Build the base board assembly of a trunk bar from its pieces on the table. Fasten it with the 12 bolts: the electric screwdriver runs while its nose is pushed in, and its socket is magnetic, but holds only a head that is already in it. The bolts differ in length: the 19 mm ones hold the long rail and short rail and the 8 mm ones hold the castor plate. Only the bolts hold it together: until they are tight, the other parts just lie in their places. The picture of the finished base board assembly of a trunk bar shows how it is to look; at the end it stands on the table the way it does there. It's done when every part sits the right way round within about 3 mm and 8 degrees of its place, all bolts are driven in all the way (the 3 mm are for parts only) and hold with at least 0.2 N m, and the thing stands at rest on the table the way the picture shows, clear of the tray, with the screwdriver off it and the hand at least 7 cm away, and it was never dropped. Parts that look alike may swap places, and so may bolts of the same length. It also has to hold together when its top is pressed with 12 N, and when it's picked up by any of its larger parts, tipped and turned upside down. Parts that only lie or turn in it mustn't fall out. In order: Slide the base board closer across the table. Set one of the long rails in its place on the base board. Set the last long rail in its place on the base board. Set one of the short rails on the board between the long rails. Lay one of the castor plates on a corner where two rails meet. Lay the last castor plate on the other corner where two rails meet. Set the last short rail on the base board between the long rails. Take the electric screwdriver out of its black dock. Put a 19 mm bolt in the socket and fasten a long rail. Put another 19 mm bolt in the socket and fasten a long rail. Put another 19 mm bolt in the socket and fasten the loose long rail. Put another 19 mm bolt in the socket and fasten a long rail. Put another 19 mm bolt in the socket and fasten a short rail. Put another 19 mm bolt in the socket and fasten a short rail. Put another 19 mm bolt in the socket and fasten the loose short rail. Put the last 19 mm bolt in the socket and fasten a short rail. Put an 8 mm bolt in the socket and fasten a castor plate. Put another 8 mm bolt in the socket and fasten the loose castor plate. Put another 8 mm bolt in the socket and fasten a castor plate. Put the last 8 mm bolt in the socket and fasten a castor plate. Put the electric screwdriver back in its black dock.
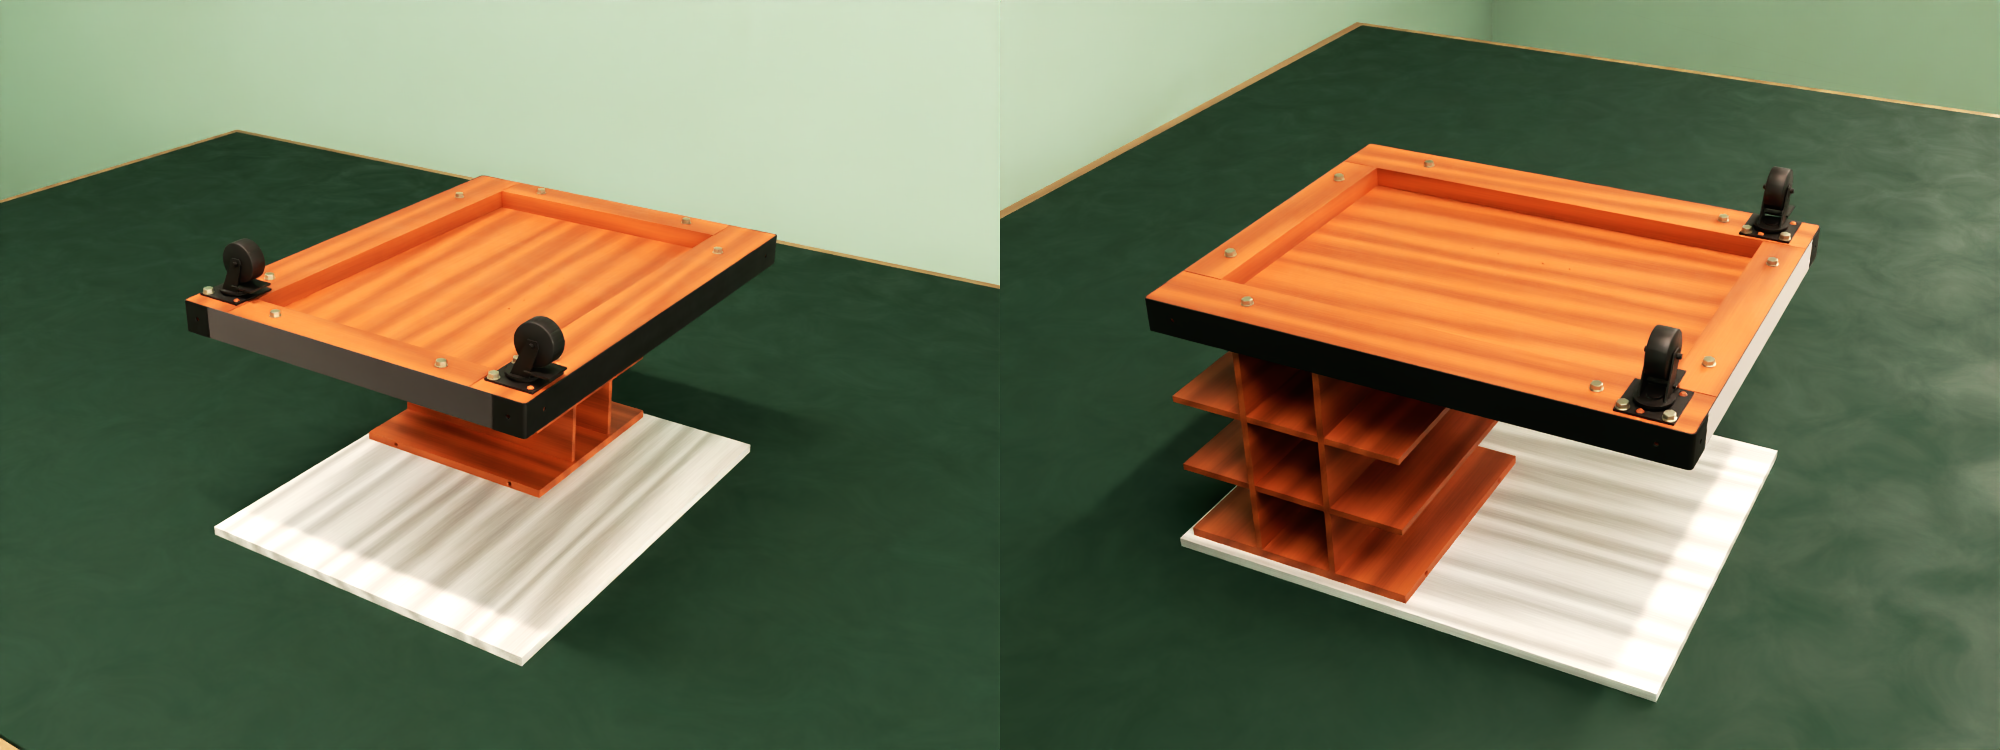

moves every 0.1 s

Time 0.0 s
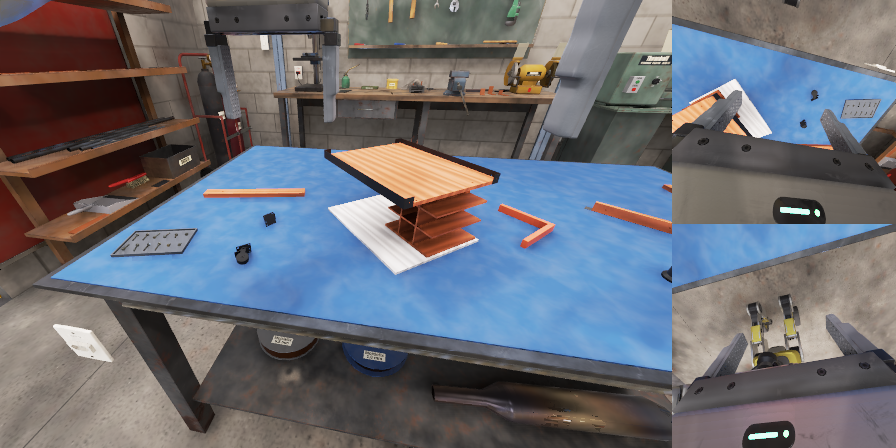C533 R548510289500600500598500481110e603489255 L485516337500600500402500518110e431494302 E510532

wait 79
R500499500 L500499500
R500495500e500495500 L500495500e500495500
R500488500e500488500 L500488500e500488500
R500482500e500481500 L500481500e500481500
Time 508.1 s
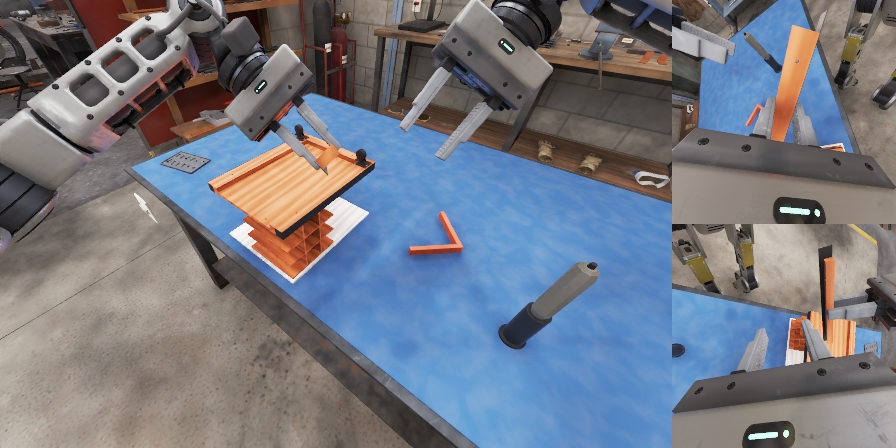C546 R528542328443577473419450531048e605521289 L499550333569564466428559463024e415541302 E500545

R547522490509500481508 L470519516500490522500
R546521490509500481500 L466520517500488524500
R545522490509499481507 L465520516501487524500
R546522490509499481500 L465520516503486524500
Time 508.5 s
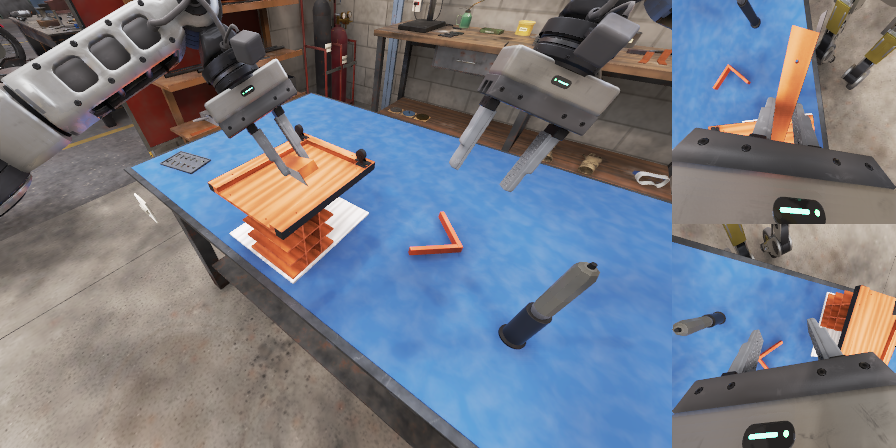C546 R550552323470594486407474525063e614520279 L485559340548585477420531449024e413535302 E500545

R546523491509500481505 L464520516504486524500
R543520491508500483500 L464518516505485523500
R536516491507500486500 L464517517506485522500
R526510493505500490500 L467516515506486520500
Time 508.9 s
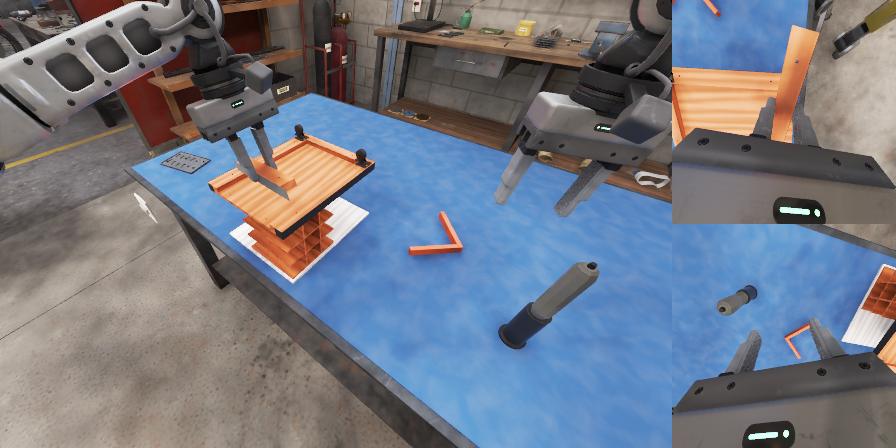C546 R566560319491600496403492523068e621522270 L471566346523597489425511435024e411530301 E500545

R516506496503500493500 L471514513506487517500
R507503498 L479511510505490513500e498493499
R502501500500500499505 L487507506504494508500
L494504503502497504500
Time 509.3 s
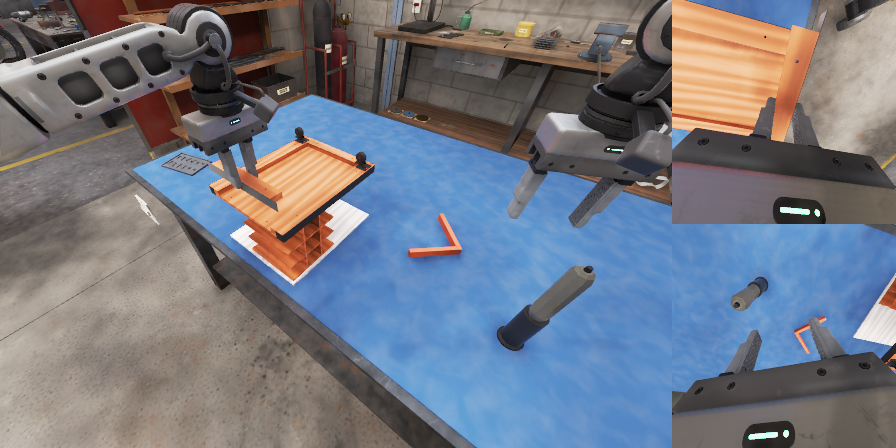C546 R572565317500600500403500523073e622524267 L460574352501600500436500423024e410530300 E500545

R500501500500500500497
R500499500
hold
hold
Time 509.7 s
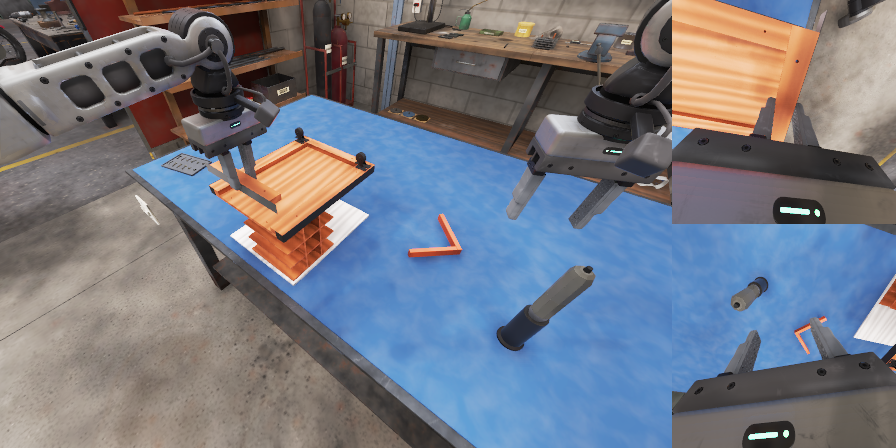C546 R572565317500600500403500523070e622524267 L459574352500600500437500423024e410530300 E500545

hold
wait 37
L498505502
L495514505501500501500
L491522509502500502500
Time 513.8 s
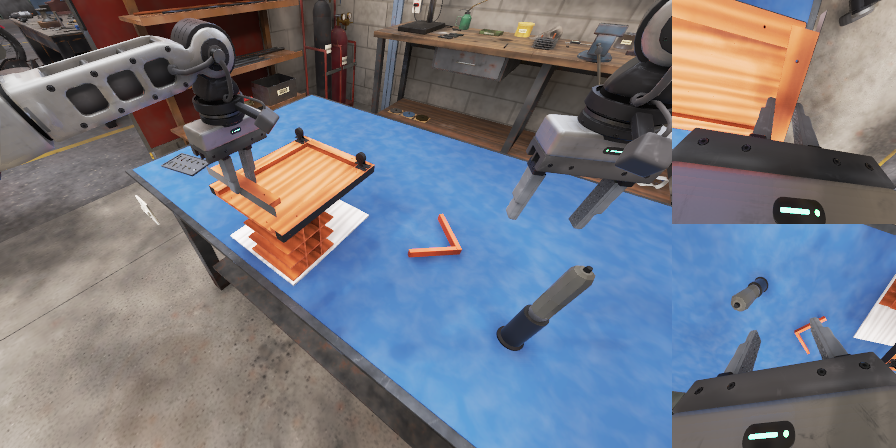C546 R572565317500600500403500523070e622524267 L458577353499600500436500423024e410531300 E500545

L490526512502500503500
L491524510502500502500
L494518506
L496513503501500501500
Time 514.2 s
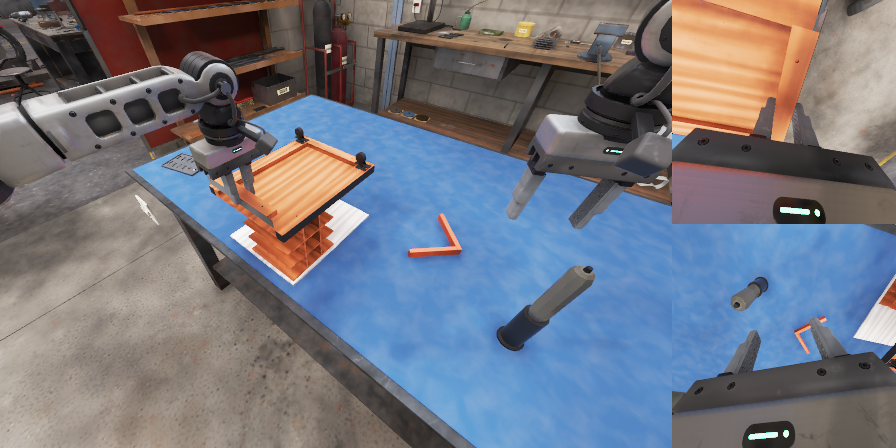C546 R572565317500600500403500523070e622524267 L455587357497600503437500423024e410535300 E500545

L497511501
L499510500
L500509499
L501506498
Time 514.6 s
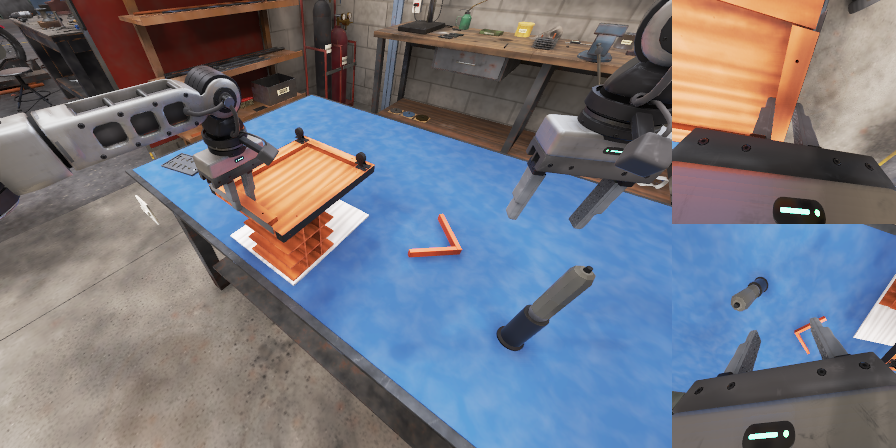C546 R572565317500600500403500523070e622524267 L454591357496600503436500423024e410537300 E500545

L501503497
L502501497500500499500
L502501498
L502502499499500498500
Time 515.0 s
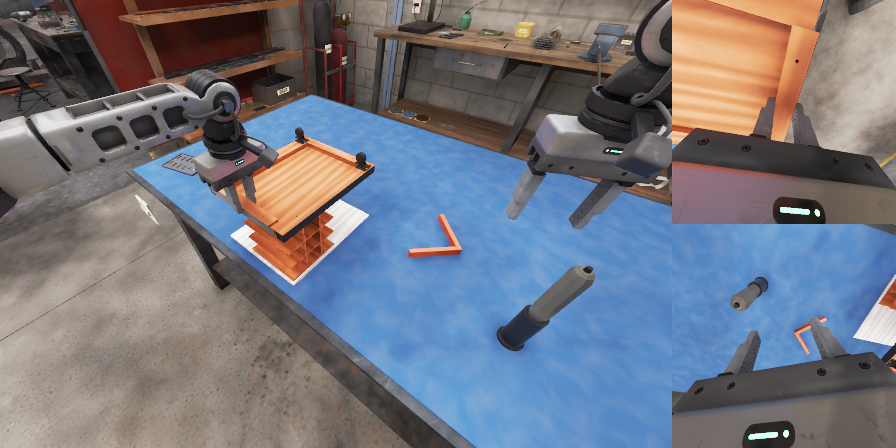C546 R572565317500600500403500523070e622524267 L455592356497600503437500423024e410538300 E500545

L502503499498500498500
L502504500498500498500
L502504500498501498500
L502504500
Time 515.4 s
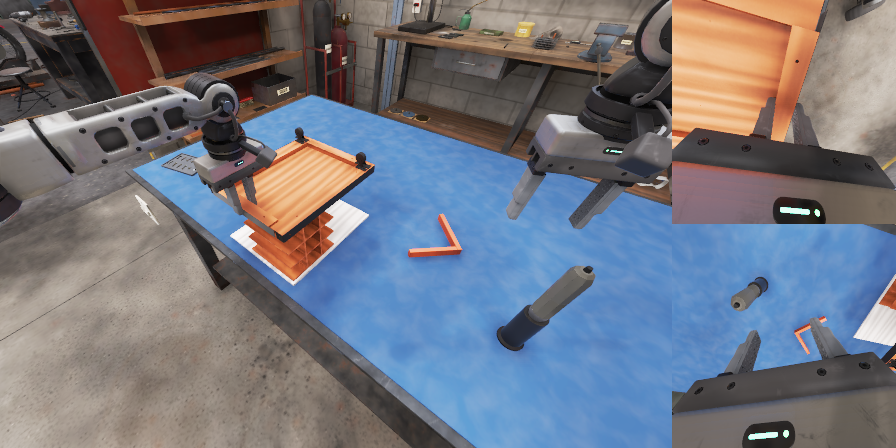C546 R572565317500600500403500523070e622524267 L455593356500600500436500423024e410538300 E500545

L501504500
L501503500
L502502501
L503501502
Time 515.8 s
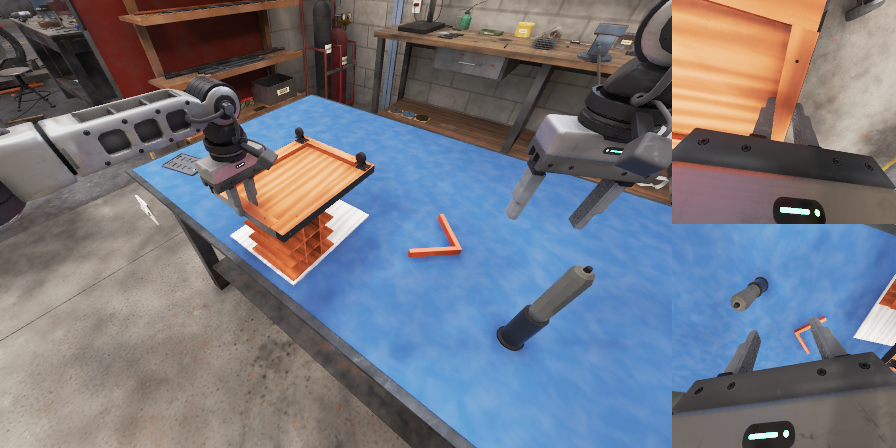C546 R572565317500600500403500523070e622524267 L455595357499600500436500423024e410539300 E500545

L503500503
L503501503
L502501502
hold
hold
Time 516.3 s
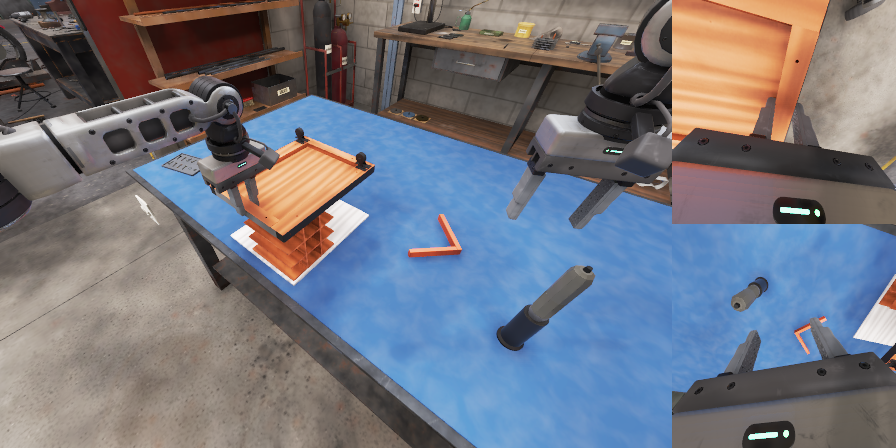C546 R572565317500600500403500523070e622524267 L455595357499600500436499423024e411539301 E500545

hold
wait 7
L502502502500499499515
L502502502500499499510
L500501501
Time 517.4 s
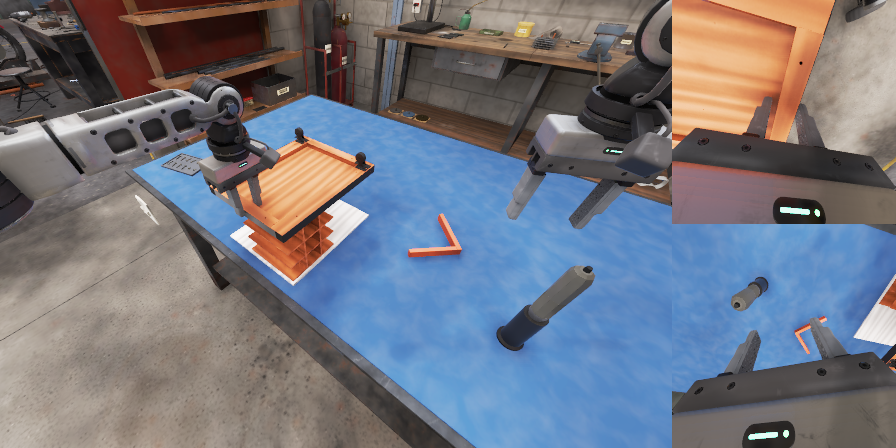C546 R572565317500600500403500523070e622524267 L456595357500600500436500423034e412539301 E500545

hold
L499498501
L499492501
L500483501500500500504
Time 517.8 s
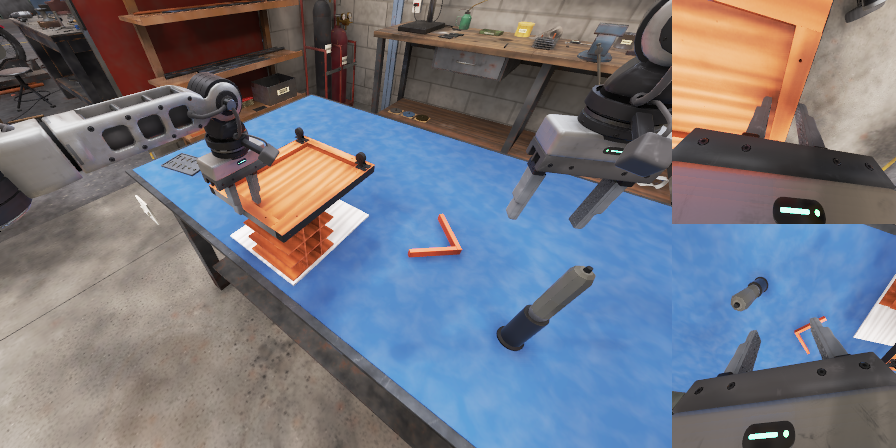C546 R572565317500600500403500523070e622524267 L456593358500600500436500423035e412539301 E500545

L500476500
L501470500500500500511
L501463500
L500460500500500500508
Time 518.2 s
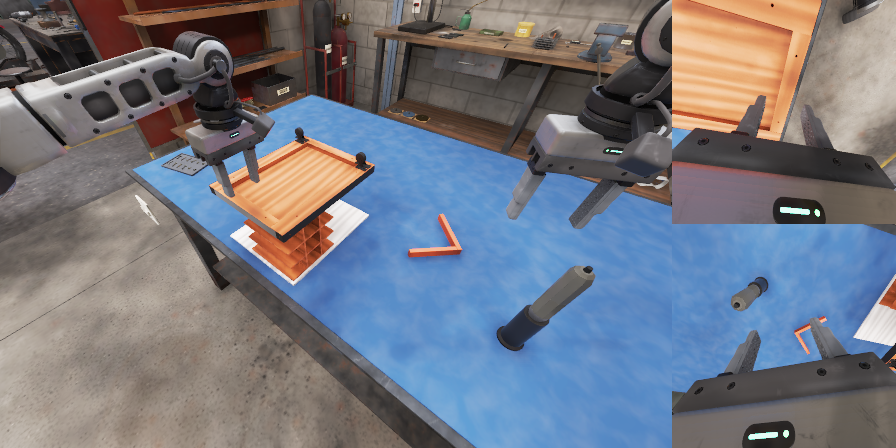C546 R572565317500600500403500523070e622524267 L456579358500600500437500423057e412533301 E500545

L499463500
L499470500500500500503
L499479500
L500488500
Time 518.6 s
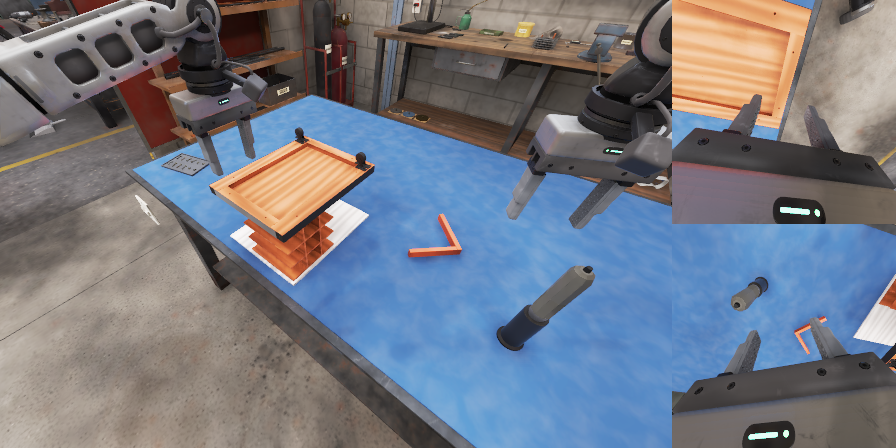C546 R572565317500600500403500523070e622524267 L455567358500600500436500423060e413527301 E500545

L500495500
hold
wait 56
E497500
E479500
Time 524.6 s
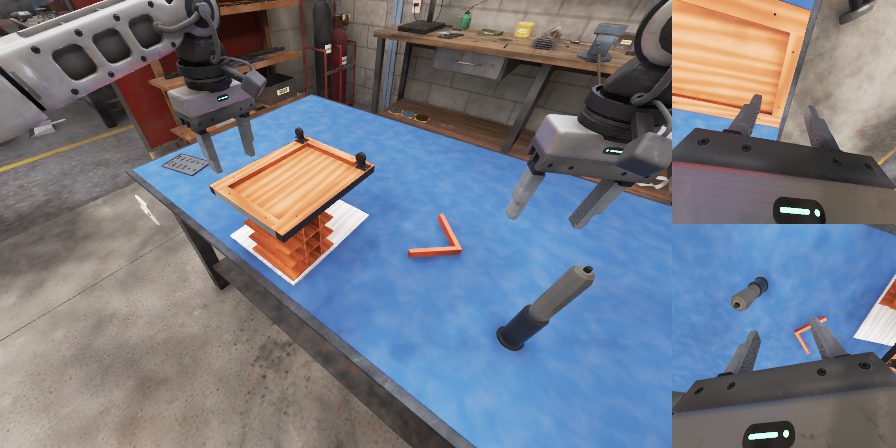C546 R572565317500600500403500523070e622524267 L455567358500600500437500423060e413526301 E500545

E448500
E415500
E392500
E389500
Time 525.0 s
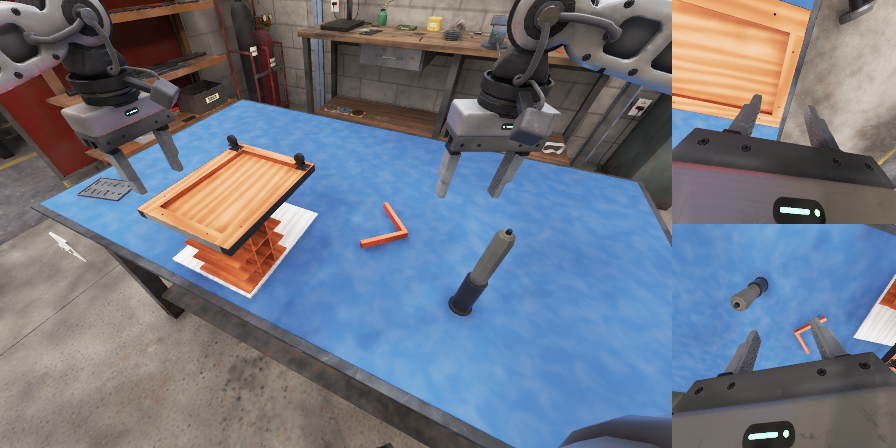C546 R545565334500600500400500494070e607524300 L421567339500600500461500408060e396526273 E483545

E405500
E438500
hold
hold
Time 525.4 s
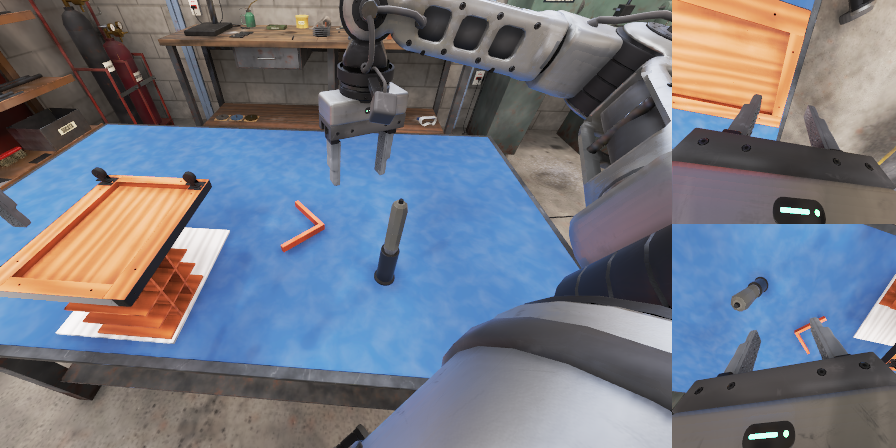C546 R509565343500600500407500462070e579524331 L390567308500600500493500400060e388526237 E465545

hold
hold
hold
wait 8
R504500500500498500503
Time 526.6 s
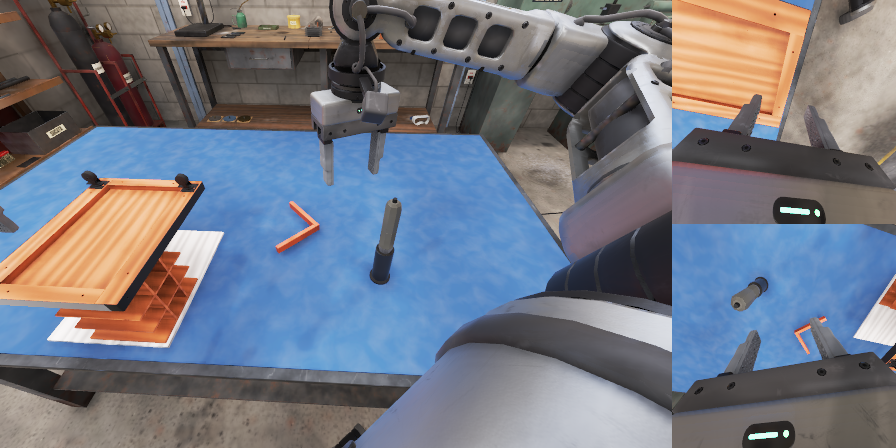C546 R508565343500600500408500461071e578524332 L389567307500600500494500400060e388526236 E464545

R510499499500495500500
R519498498500490500491
R529497497500484500500
R533497497500482500496
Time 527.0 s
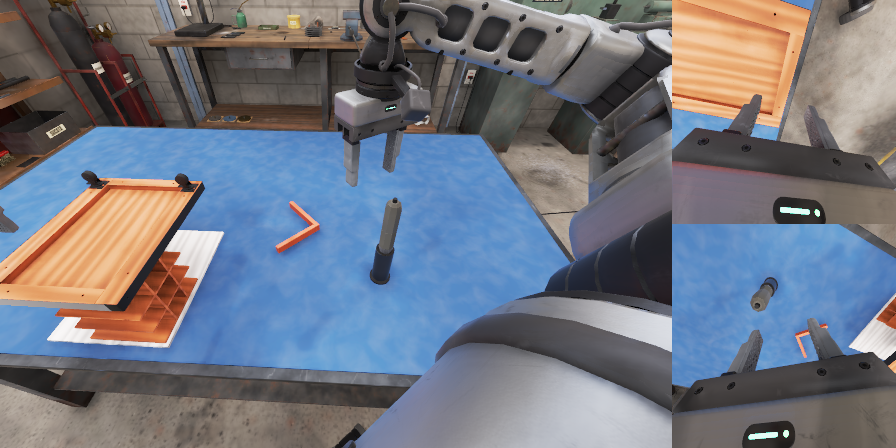C546 R515564342500600500415500448064e585525328 L389567307500600500494500400060e388526236 E464545

R532497497500484500500
R525498497499487500500
R517499499499491499500
R509500500500495499500
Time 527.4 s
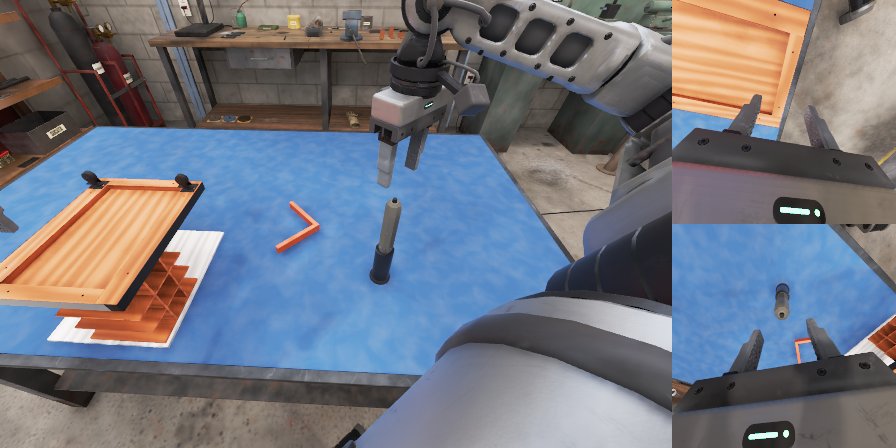C546 R527563341500600500427500432061e593527322 L389567307500600500494500400060e388526236 E464545

hold
R501500500500500500503
hold
R500500500500500500496
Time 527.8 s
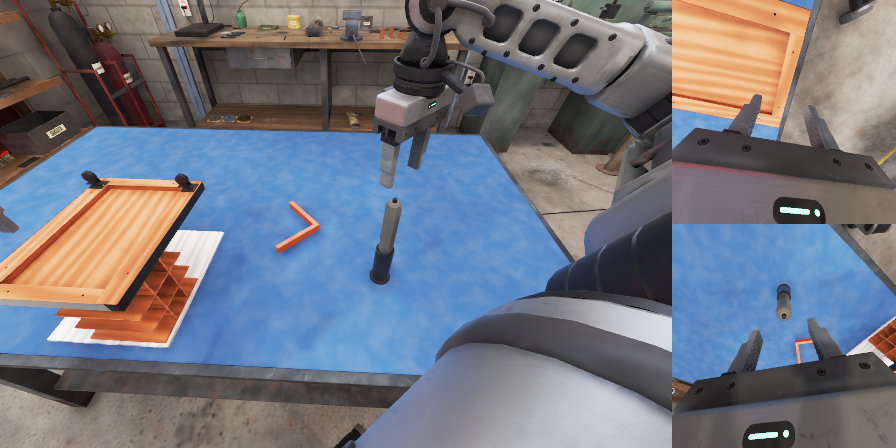C546 R527563341500600500427500431064e594527321 L389567307500600500494500400060e388526236 E464545

hold
hold
hold
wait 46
R500500500500500500497
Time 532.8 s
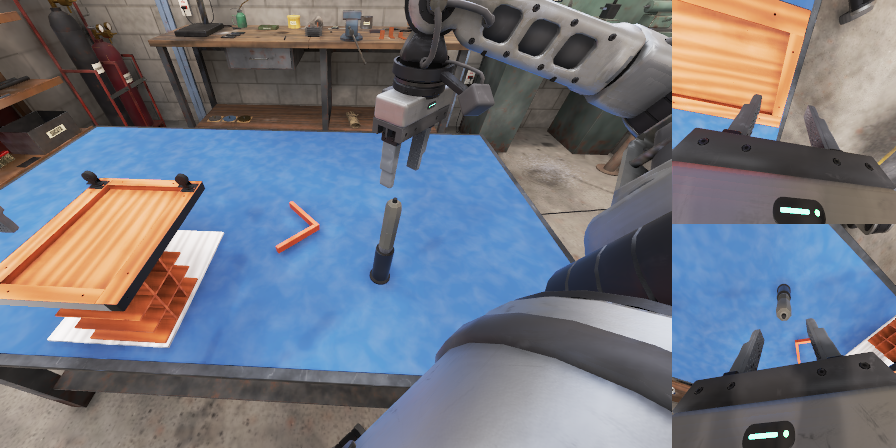C546 R527563341500600500428500431060e594527321 L389567307500600500494500400060e388526236 E464545

R500504500500495500507
R500511501500486500496
R500517501500478500500
R500519500500474500497
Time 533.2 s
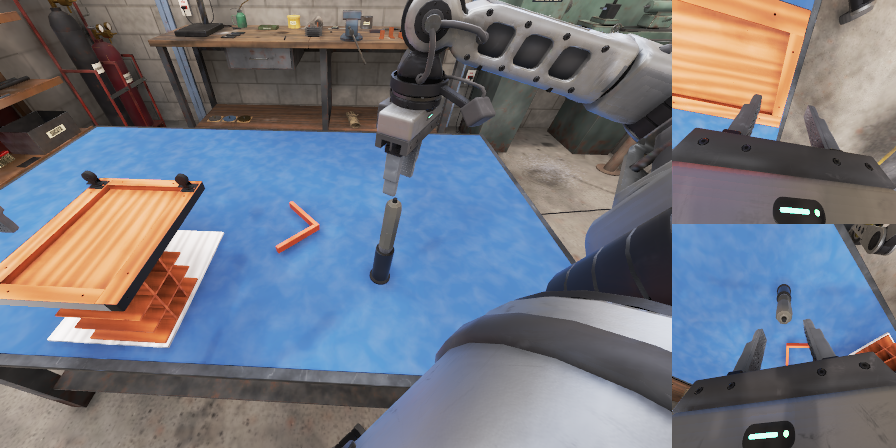C546 R527567341500600500441500419053e594528321 L389567307500600500494500400060e388526236 E464545

R500520500500474500500
R500520500500477500500
R500519500500483500500
R500517500500490500500
